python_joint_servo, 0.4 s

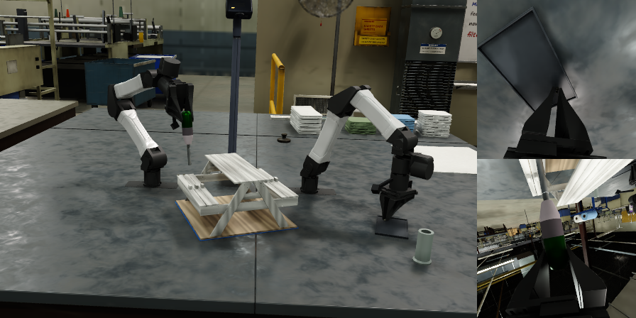R joints 50 -51 121 37 105 6, 246 -140 297, 79 54 -29, -56 83 1, 35. L joints -46 22 102 56 90 80, 333 517 19, 0 0 -100, -82 -58 0, 10. Camera 1751 82 589, -96 -3 -27, -4 100 3
right.servo_j([0.878, -0.886, 2.117, 0.644, 1.841, 0.099])
right.gripper.move(0.035)
left.servo_j([-0.796, 0.378, 1.786, 0.980, 1.571, 1.393])
left.gripper.move(0.010)

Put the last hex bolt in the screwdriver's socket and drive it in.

right.gripper.move(0.025)
left.servo_j([-0.796, 0.365, 1.771, 1.006, 1.571, 1.393])
left.gripper.move(0.011)
